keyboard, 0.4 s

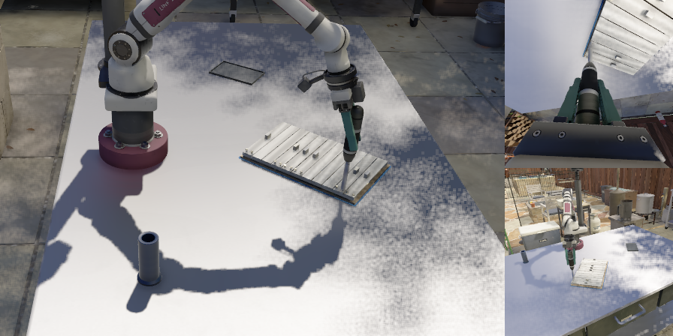R 279 765 1269, 32 94 -9, 29 -1 96, 31. Camera 925, 4 56 83, 100 -7 0

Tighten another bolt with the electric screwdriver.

> x31
